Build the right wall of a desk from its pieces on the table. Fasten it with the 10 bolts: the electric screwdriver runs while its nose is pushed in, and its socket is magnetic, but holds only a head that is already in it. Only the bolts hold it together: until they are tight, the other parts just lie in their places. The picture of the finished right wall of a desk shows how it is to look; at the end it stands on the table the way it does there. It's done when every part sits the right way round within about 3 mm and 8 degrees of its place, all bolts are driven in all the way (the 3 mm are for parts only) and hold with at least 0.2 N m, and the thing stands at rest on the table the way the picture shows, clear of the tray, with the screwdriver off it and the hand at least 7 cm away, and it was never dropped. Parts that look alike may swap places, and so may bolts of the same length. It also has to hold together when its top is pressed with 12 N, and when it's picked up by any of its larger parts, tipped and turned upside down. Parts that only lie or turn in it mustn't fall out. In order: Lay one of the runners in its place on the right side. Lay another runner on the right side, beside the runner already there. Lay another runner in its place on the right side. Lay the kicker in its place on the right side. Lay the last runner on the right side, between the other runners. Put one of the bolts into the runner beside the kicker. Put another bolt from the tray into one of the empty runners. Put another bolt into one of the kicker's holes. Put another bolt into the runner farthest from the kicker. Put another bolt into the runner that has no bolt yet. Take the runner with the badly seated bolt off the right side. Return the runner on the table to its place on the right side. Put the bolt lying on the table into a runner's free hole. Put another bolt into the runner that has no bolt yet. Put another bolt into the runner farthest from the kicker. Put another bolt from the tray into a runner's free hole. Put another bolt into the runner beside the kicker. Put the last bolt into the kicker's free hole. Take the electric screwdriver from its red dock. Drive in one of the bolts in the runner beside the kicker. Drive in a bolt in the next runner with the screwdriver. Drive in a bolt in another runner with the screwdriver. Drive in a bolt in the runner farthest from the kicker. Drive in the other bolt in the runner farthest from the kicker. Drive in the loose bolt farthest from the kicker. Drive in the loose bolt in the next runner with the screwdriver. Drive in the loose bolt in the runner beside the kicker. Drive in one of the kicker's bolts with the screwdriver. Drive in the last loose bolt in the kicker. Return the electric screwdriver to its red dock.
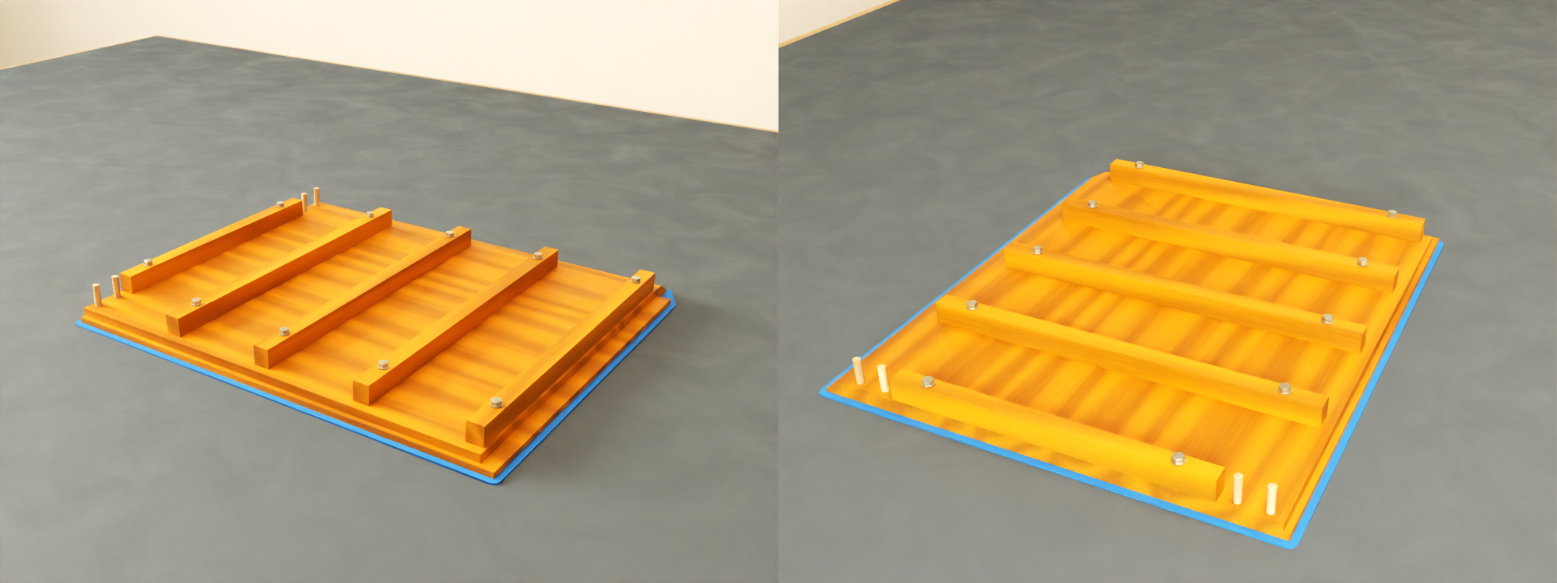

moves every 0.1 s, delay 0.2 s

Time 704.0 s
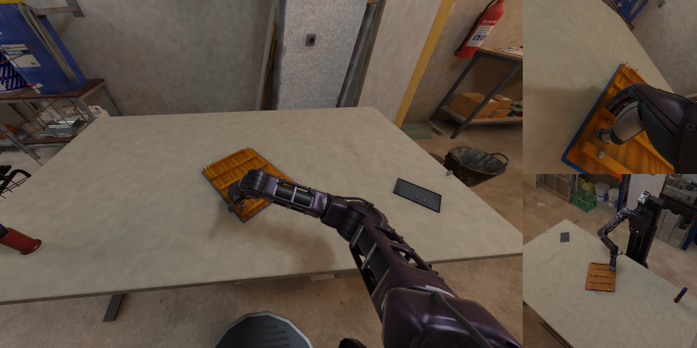C545 R481632342499600500437499578035t512516604i517563605m503563605r490564602l476565592e559595300 E495545

hold
hold
hold
Rm500500499
hold
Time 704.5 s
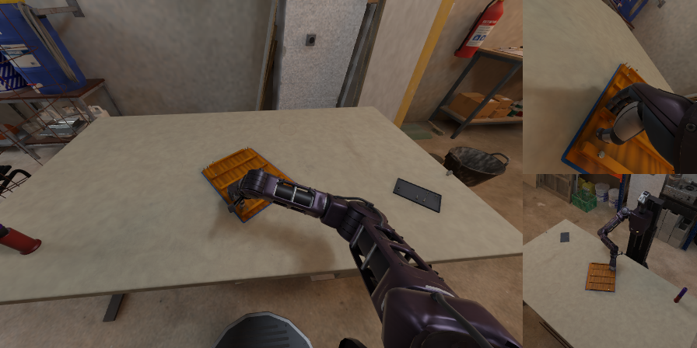C545 R481632342499600500437499578034t512516604i517563605m503562606r490564602l476565592e559595300 E495545

hold
hold
hold
hold
hold
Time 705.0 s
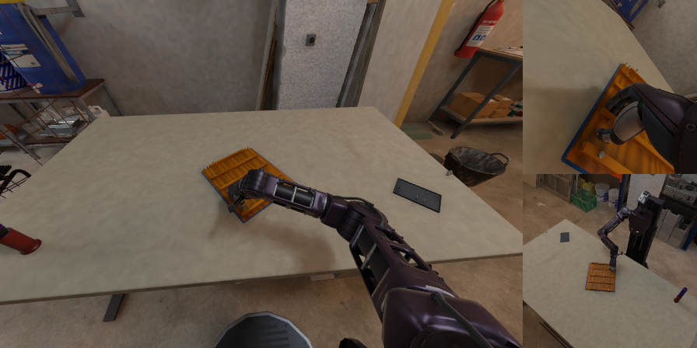C545 R481632342499600500437500578034t512516604i517563605m503562605r490564602l476565592e559595300 E495545

hold
hold
hold
hold
hold
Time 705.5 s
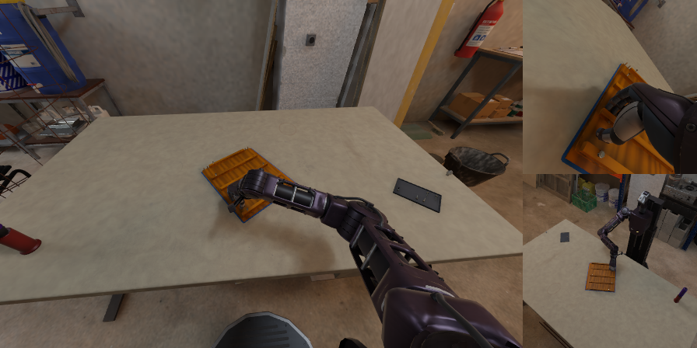C545 R481632342499600500437499578035t512516604i517563605m503562605r490564602l476565592e559595300 E495545

hold
hold
hold
hold
hold
hold
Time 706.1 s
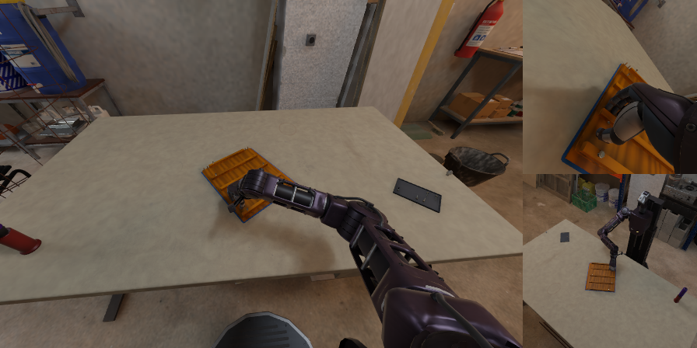C545 R481632342499600500437499578035t512516604i517563605m503563605r490564602l476565592e559595300 E495545

hold
hold
R499499499
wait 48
R499498500
R498496500
R499493499
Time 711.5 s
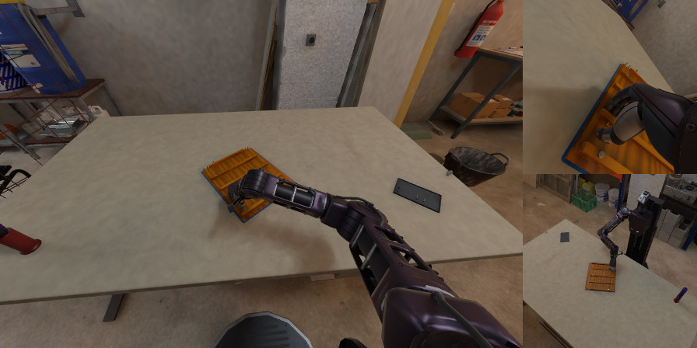C545 R481632342500600500437500578035t512516604i517563605m503563605r490564602l476565592e559595300 E495545

R502491501
R505489504
R509489508
R512489511
R517492514
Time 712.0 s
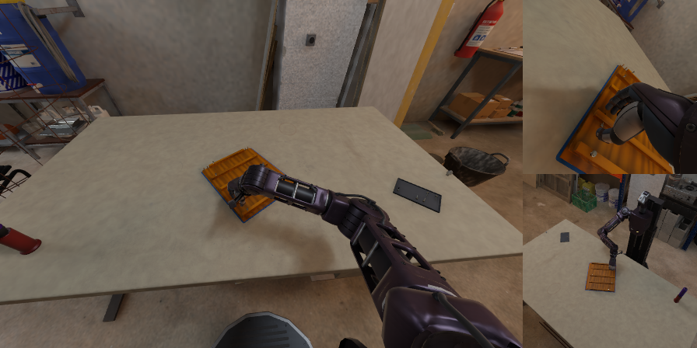C545 R483627344500600500437500578035t512516604i517563605m503563605r490564602l476565592e561592301 E495545

R521496516
R523499517500499500500
R523500519
R520500517
R517499514
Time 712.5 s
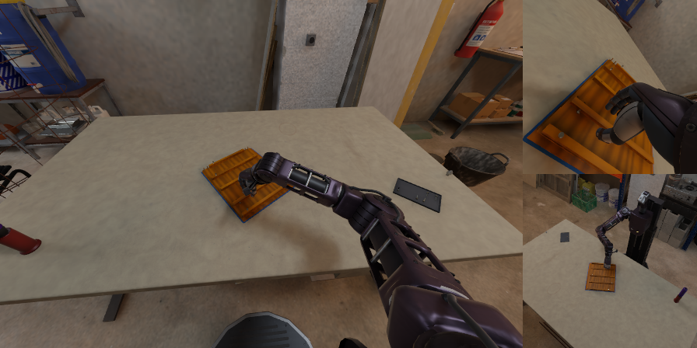C545 R493625352499600500437500577035t512516604i517563605m503563605r490564602l476565592e567589301 E495545

R513498510
R508499506
R504499503
hold
hold
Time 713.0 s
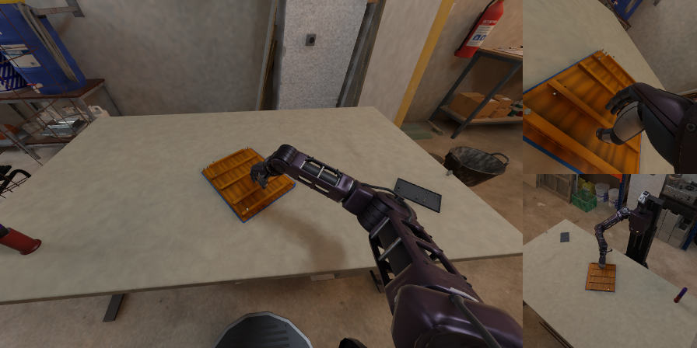C546 R501625358499600500437500577035t512516604i517563605m503563605r490564602l476565592e570587301 E495545

hold
hold
R499500499
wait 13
Rt501499500i500501500m500501500r500501500l500501500
hold
hold
hold
hold
hold
hold
hold
R500500498
R501502495500499499500
R502505493
R502508493
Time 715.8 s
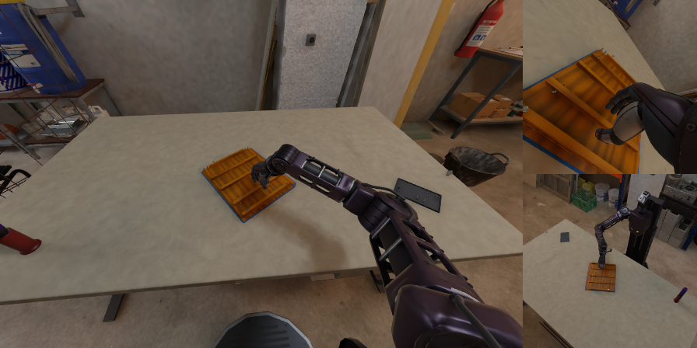C546 R501625358500600500436500577036t513515604i517564605m503563605r490564602l476566592e571588300 E495545

R501509495
R499507497
R499505498
R498503499
R497502500
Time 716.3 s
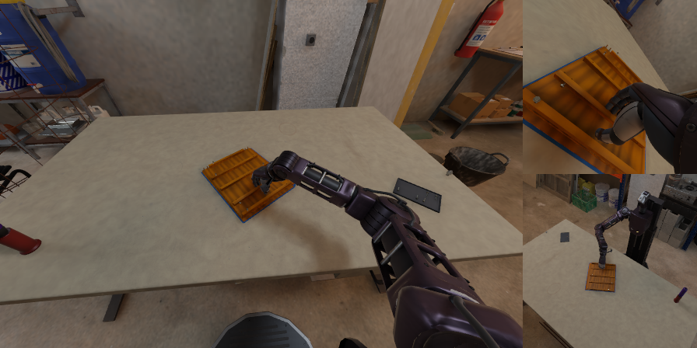C546 R502629356500600500436500577036t513515604i517564605m503563605r490564602l476566592e572590299 E495545

R497502501
R497502501
R497502501
R496502502m500502501
R496502502
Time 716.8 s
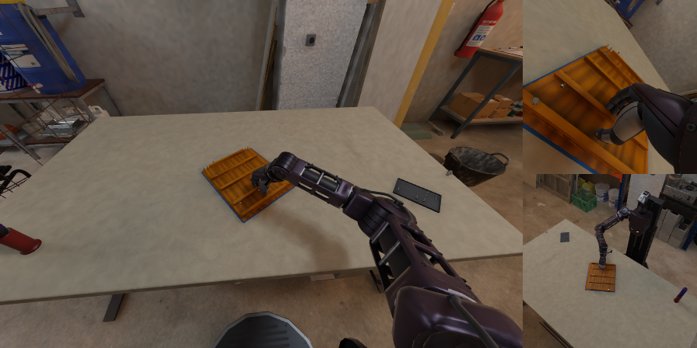C545 R501630357500600500436500577035t513515604i517564605m503562604r490564602l476566592e570590299 E495545

R497502502
R497500502
R496500502r500499500
R496500503m500499500
R495500504t500501500r500497500l500497500
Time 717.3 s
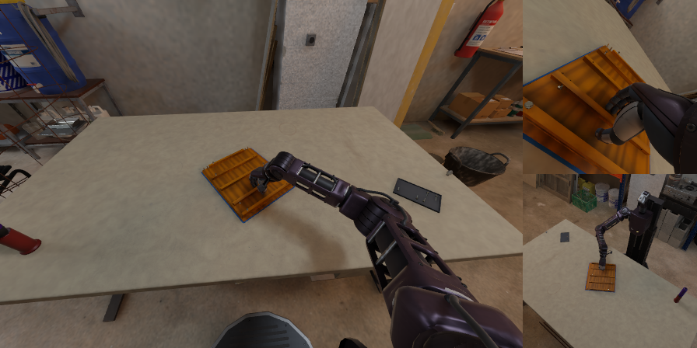C545 R499631358500600500436500577036t513515604i517564605m503564605r490564602l476566592e568590300 E495545

R494499504t501513498i500493499m500496499
R494500504t502525494i500487498m500493498r500496500l500496500
R496500503t503535486i500481495m500490497
R497500502t504532484i500481494m500489497r500497500l501498500
R498501501t498483505i500508502m500502502r500499500
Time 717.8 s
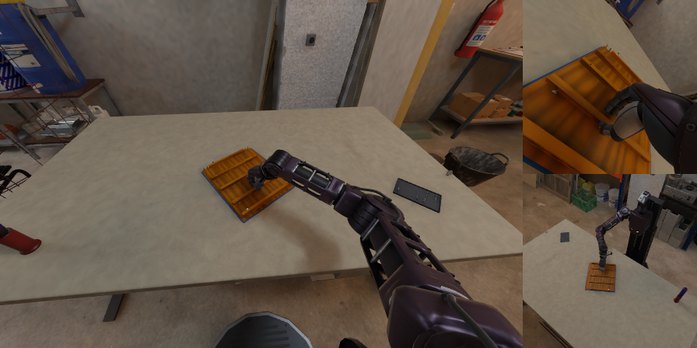C545 R497631361500600500436500577002t514538598i517551603m503555603r490560602l476562592e565590302 E495545

Rt498471509i500511503
Rt498473509i500510503r500501500
Ri500503501
Rt499484503
Rt499485503
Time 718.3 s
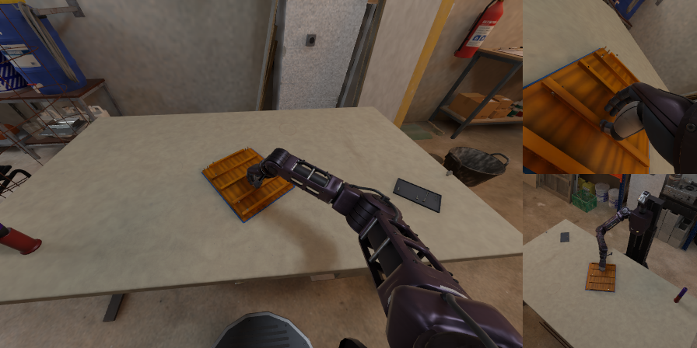C545 R497630361500600500436500577022t513524604i518560606m503559605r490560602l477561592e564590302 E495545

Rt499492501
Rt500502500
Rt500506499
hold
hold
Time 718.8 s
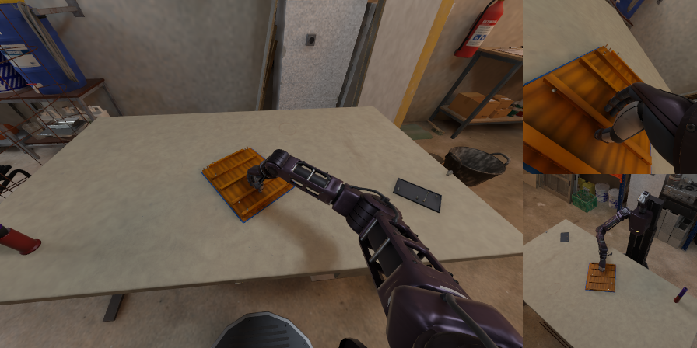C545 R497632361500600500436500577031t512516605i518559606m503559605r490560602l477561592e565590302 E495545

hold
hold
hold
hold
hold
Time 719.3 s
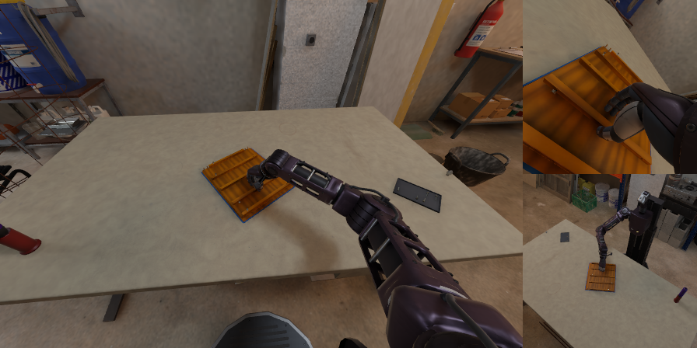C546 R497632361500600500436500577028t512519605i518559606m503559605r490560602l477561592e565590301 E495545

hold
hold
hold
hold
hold
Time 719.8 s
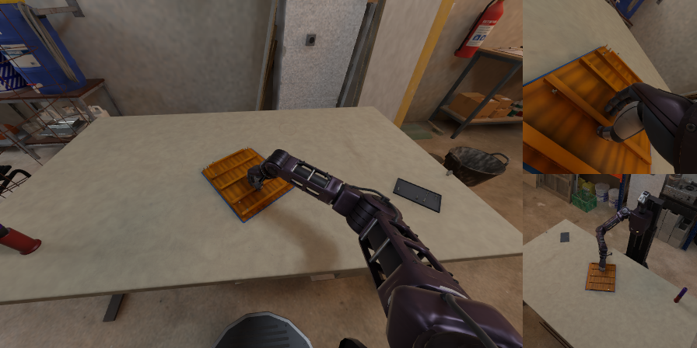C546 R497632361500600500436500577028t512519605i518559606m503559605r490560602l477561592e565590301 E495545

hold
hold
hold
hold
hold
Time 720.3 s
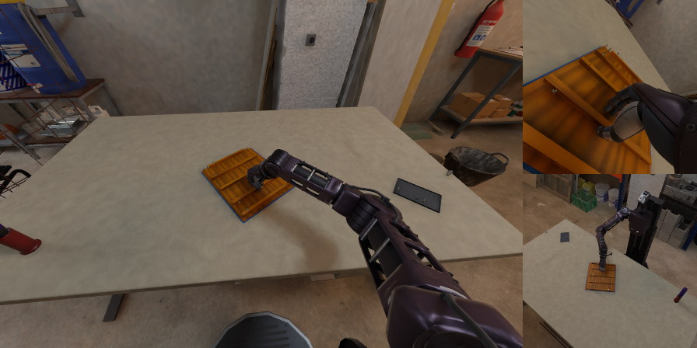C546 R497632361500600500436500577028t512519605i518559606m503559605r490560602l477561592e565590301 E495545

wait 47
R499496499e502495502
R499492499
R500487499
R501483499
R503483499500501500500
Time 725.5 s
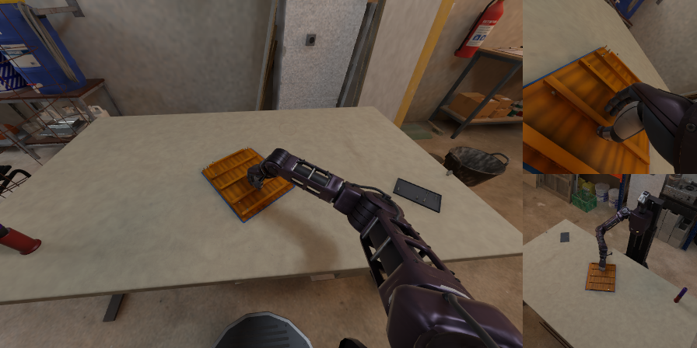C546 R497629361500600500436500577028t512519605i518559606m503559605r490560602l477561592e565588302 E495545

R503487499
R502494499500501500500
R501499499
R500501499
R500501499
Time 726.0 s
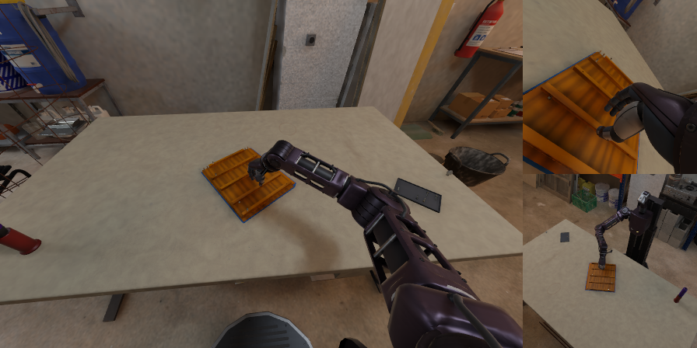C546 R498623361500600500437500578028t512519605i518559606m503559605r490560602l477561592e567586303 E495545

hold
hold
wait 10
R498501498
R498503498
R497506497
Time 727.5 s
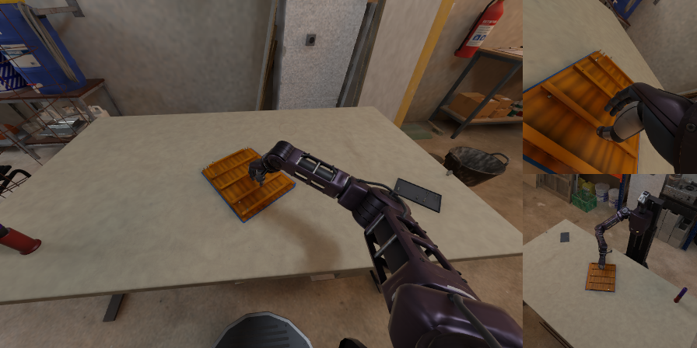C546 R498624361500600500437500578028t512519605i518559606m503559605r490560602l477561592e567586302 E495545

R497509496
R497511496
R497512496
R498511496500500501500
R499509498
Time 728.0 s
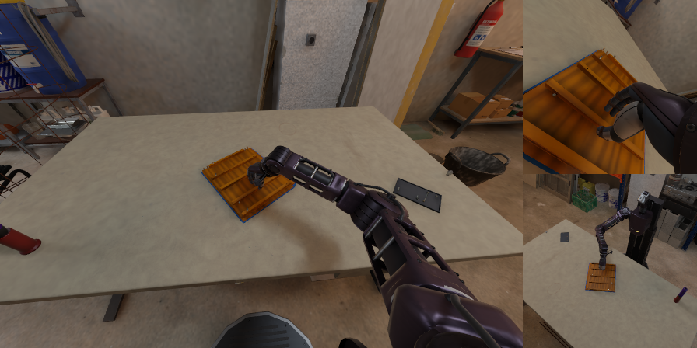C546 R497629359500600500437500578028t512519605i518559606m503559605r490560602l477561592e566589301 E495545

R499506499
hold
R499501499
Rt500505500i500494500m500495500r500495500l500496500
Rl500495500
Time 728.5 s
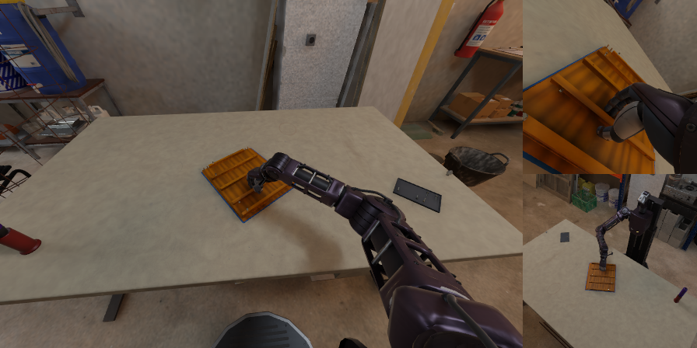C546 R497632359499600500437499578028t512519605i518559606m503559605r490560602l477561592e566591301 E495545

Rt500505500i500494500m500494500r500495500
Rt500505500i500493500m500494500r500495500l500495500
Rt500505500i500494500m500495500r500495500l500495500
Rt500505500i500493500m500494500r500495500l500495500
Rt500506500i500493500m500494500r500495500l500495500
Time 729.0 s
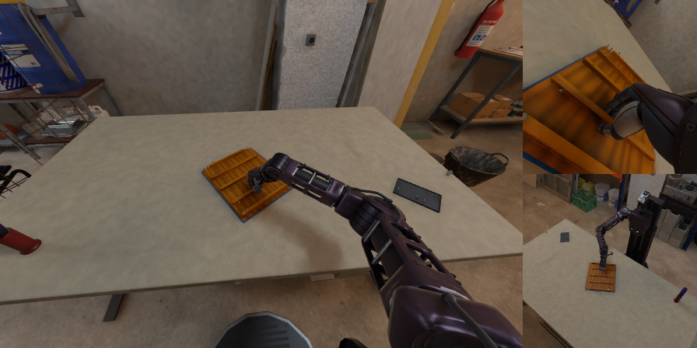C545 R497632359499600500437499578014t512525605i518551606m503551606r490553602l477555592e566591301 E495545

R499499499t500503499i500497499m500499499r500492500l500492500
R499498499t501509498i499494498m500497499r500491500l500491500
R499495500t501508497i499495497
R499492500t501510497i500496498m500497499r500498499l500495500
R499489499r500498499
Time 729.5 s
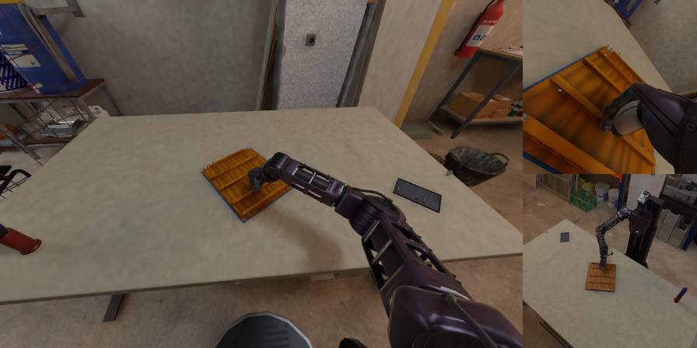C546 R497631359499600500437499578005t513528605i517544606m503546605r489543603l477543592e566590301 E495545

R499487499
R499487499t500510498r500499500
R499488499m500499500
R499488499r500498499
R499488499t500510497i500498499
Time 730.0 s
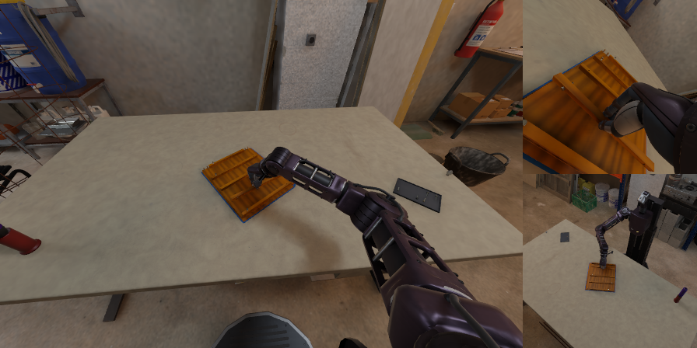C546 R497626359499600500437499578004t513528605i518543606m503545605r489543603l476541592e567588302 E495545

R500489498
R501491498
R500493499
R499495499t499510497
hold
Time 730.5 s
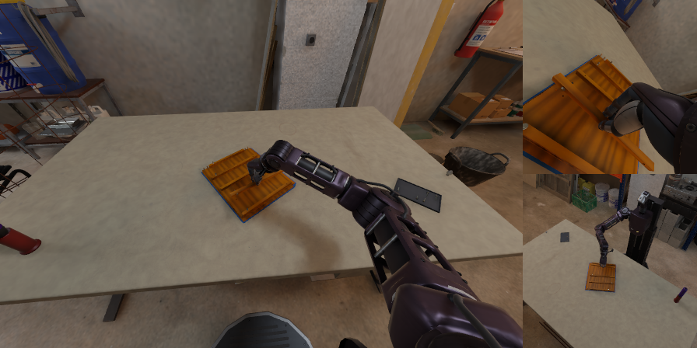C545 R497621358499600500437499578004t513528605i518543606m503545605r489543603l476541592e567586303 E495545

Rr501498499
hold
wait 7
Ri499499499
hold
hold
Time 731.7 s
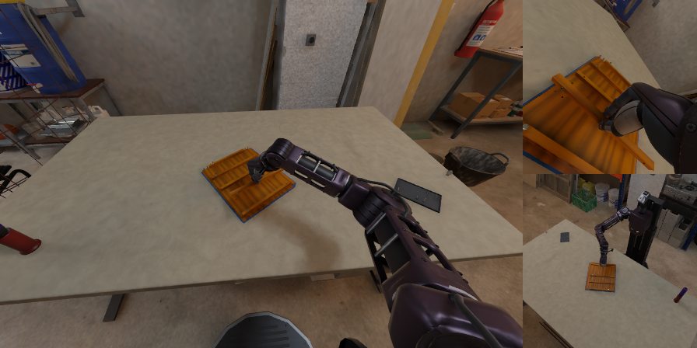C546 R497620358499600500437499578004t512528605i518543606m503545605r489543603l476541592e567586303 E495545

hold
hold
Rr500499499
hold
hold
hold
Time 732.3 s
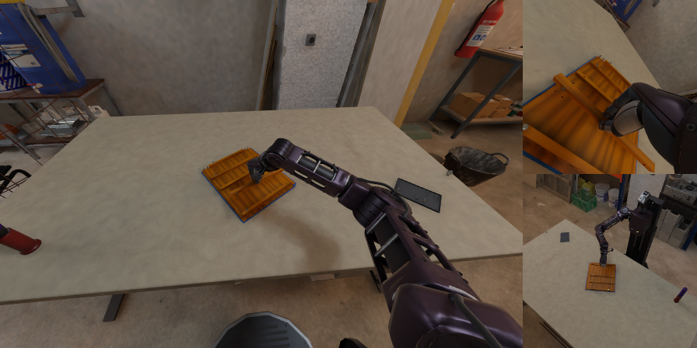C546 R497620358499600500437499578004t512528605i517544606m503545605r489543602l476541592e567586303 E495545

hold
hold
hold
Rt499511497
hold
hold
Rm500498499
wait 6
Rt500510497
hold
Ri501498499
hold
Ri500498499
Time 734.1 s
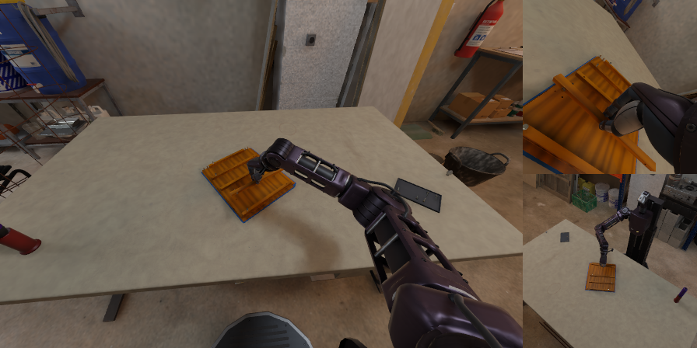C546 R497620358499600500437499578004t512528605i517544606m503545605r489544602l476541592e567586303 E495545

hold
R502499499500501500500
R506498498500502500500i500498499
R513497497500503500500i500498499
R522496497500504500500i500498499
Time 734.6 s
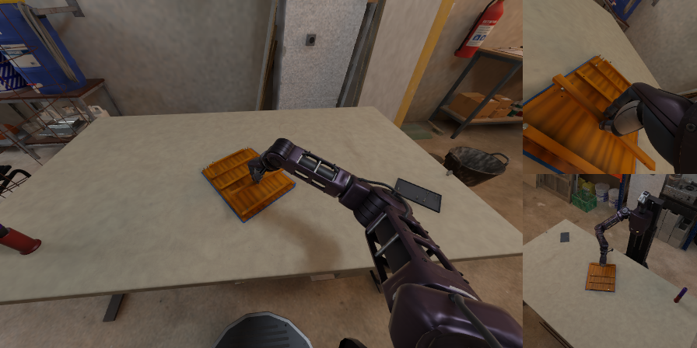C546 R498620358499600500438499578004t512528605i517544606m503545605r489544602l476541592e568586302 E495545

R531495497500506500500i500498499
R538493498500508500500i500498499
R543492497500509499500i500498499e532490486
R546492496500509499500i500498499
R547492496500509500500i500498499
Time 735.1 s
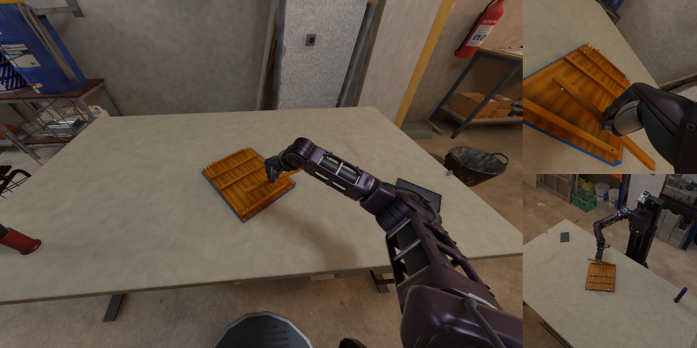C545 R516617357499600500448499585004t512528605i518544606m503545605r489544602l476541592e582583296 E495545

R545493498500509500500
R545494499500509500500
R545495498499509499500
R546497496499509499500
R546498495500510500500
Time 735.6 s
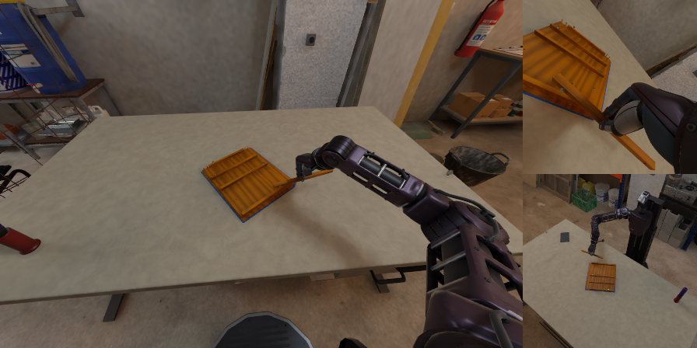C545 R541613356499600500463499593004t512528605i518544606m503545605r489544602l476541592e596578285 E495545

R546499495500510500500
R545501495500509499500i500498499
R546502496500509499500
R545503496500509499500
R539503496500508500500
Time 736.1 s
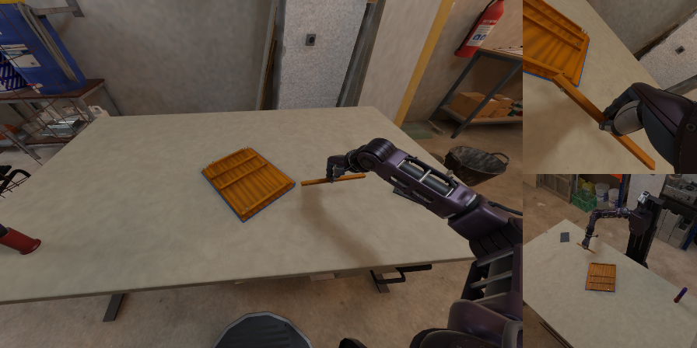C545 R567614353500600500480500598004t512528605i518544606m503545605r489544602l476541592e607573273 E495545

R533503496500507500500
R526502496500506499500
R516501498500504499500
R508500499
hold
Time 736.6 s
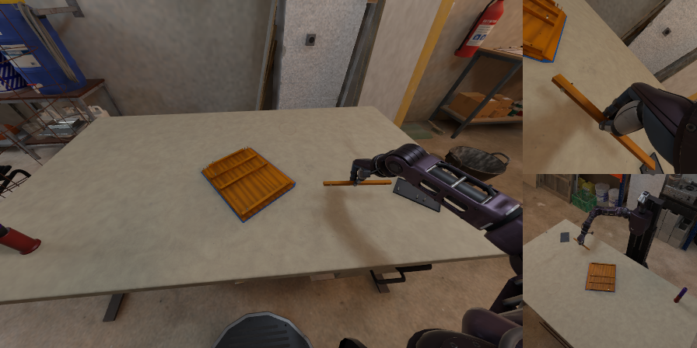C545 R584615352500600500493500600004t512528605i518544606m503545605r489544602l476541592e611569266 E495545

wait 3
Ri500498499
R499499500501500500500
R500499500503500501500
R500500499506500501500
R499500498508500501500
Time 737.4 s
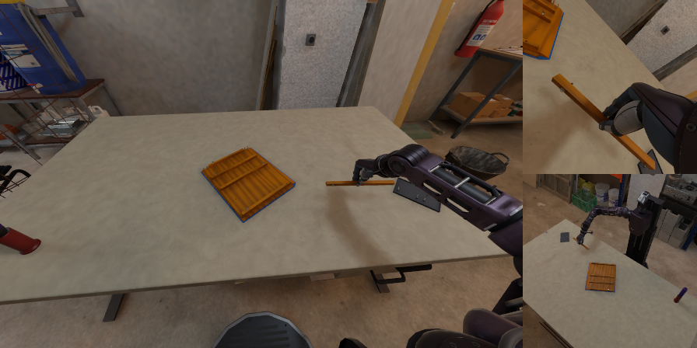C545 R584615352500600502493498600004t512528605i518544606m503545605r489544602l476541592e611569265 E495545

R500499498511501501500r501499500
R500499498513501501500
R500500498514500501500t501511497
R500501498513500501500
R499501498513500501500
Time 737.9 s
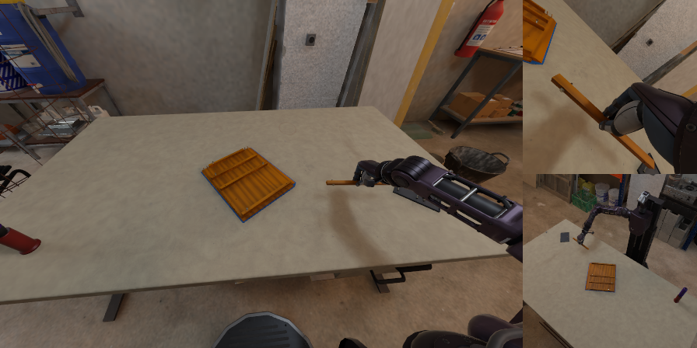C545 R585615352498598520494480598004t512528605i518544606m503545605r490544603l476541592e614566258 E495545

R499501497514500501500
R500501498514500501500
R499501498513500501500
R499501499513500501500
R499501499514500501500
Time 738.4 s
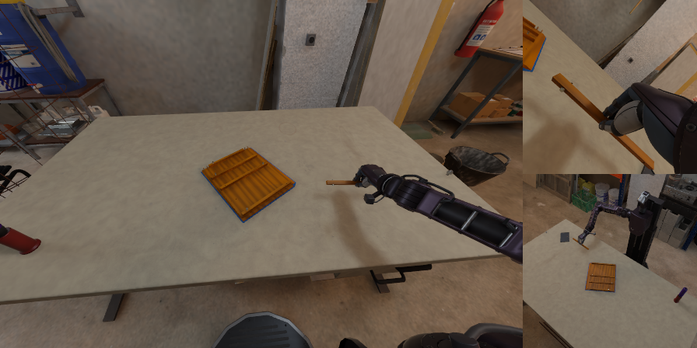C545 R585615352497590544494456590004t512528605i518544606m503545605r490544603l476541592e616566253 E495545

R499502499514500501500e500507496
R499502499514500501500
R499501499514500501500
R499501499514500502500
R500501499514500502500r500498499
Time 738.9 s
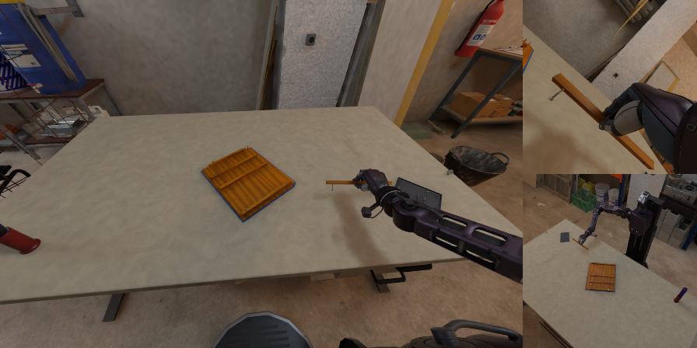C545 R584616352495576565495435576004t512528605i518544606m503545605r490544603l476541592e615570251 E495545

R500501499514500501500
R499501499514500501500
R498502499514500501500
R498502499514500501500
R499502500513500501500
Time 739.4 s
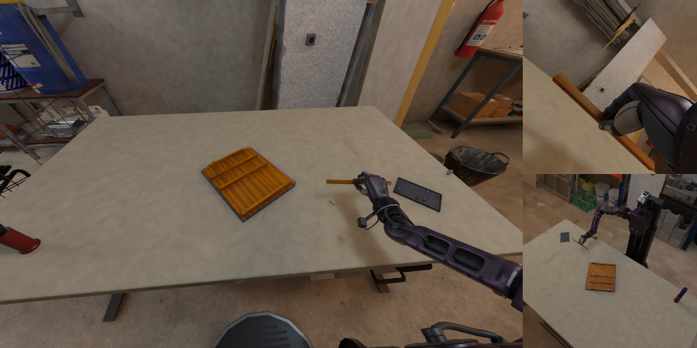C545 R585616352493557582497418556004t513528605i518544606m503545605r490544603l476541592e613580249 E495545

R499502500512500501500
R499502500511500500500
R499501500508500500500
R499500500505500500500t500510497
hold
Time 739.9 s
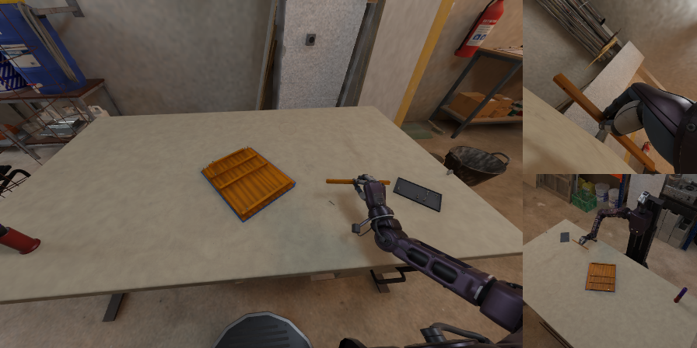C545 R585616352493537593498407537004t513528605i518544606m503545605r490544602l476541592e609590249 E495545

R499499500501500500500
hold
Ri499498499
hold
hold
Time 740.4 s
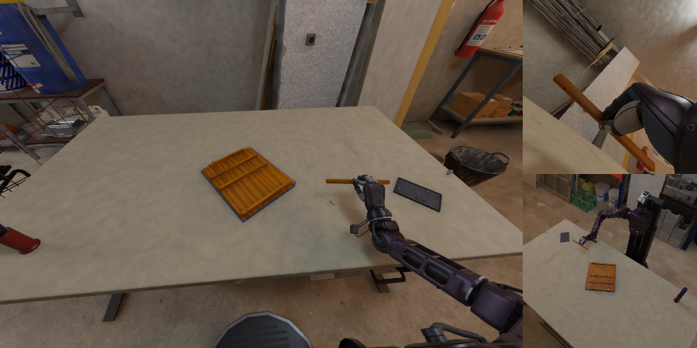C545 R585616352493534594498406534004t513528605i518544606m503545605r490543602l476541592e608591249 E495545

hold
R499498500
R499496499
R499495499
R499495499499500500500i500497499
